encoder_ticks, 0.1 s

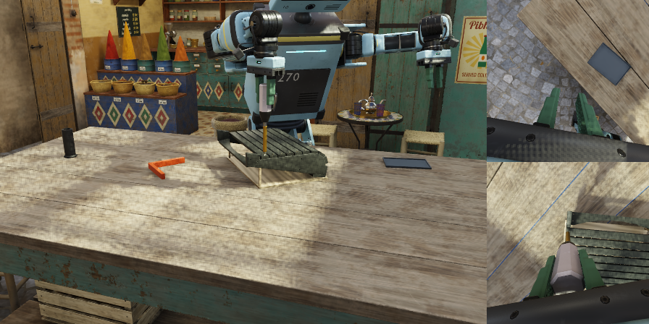R joints 125 31 -82 50 87 -103 86, 657 -327 269, 0 0 -100, -92 -40 0, 33. L joints 129 72 -88 115 89 -89 43, 486 371 255, 26 0 -96, 0 -100 0, 26. Torso joints 396. Base. Camera 1850 -703 498, -92 24 -32, 25 97 -1
3472,2395,1113,2612,3043,876,3022,33,3518,2866,1052,3358,3055,1030,2541,26,396,0,0,2048

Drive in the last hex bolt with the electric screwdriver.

3471,2398,1114,2616,3042,877,3023,0,3517,2867,1052,3359,3055,1030,2541,26,396,0,0,2048
